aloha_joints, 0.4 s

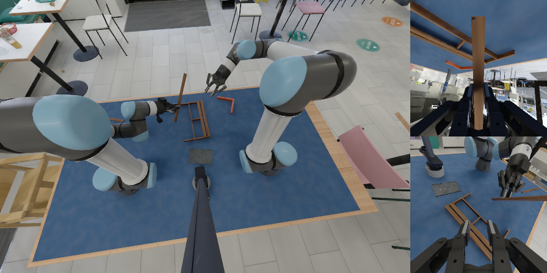R joints 1 14 99 74 48 22, 484 -115 226, -48 65 -59, 66 71 25, 32. L joints 3 5 148 192 48 -27, 450 106 161, 44 -69 -58, 76 63 -17, 18. Camera -99 -8 843, 43 -6 -90, -13 -99 0
[0.051, 0.090, 2.585, 3.359, 0.844, -0.472, 0.21, 0.023, 0.238, 1.720, 1.294, 0.844, 0.392, 0.37]

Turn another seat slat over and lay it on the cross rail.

[0.199, 0.421, 2.481, 4.020, 0.809, -0.207, 0.10, -0.057, 0.348, 1.585, 0.910, 0.730, 0.241, 0.37]
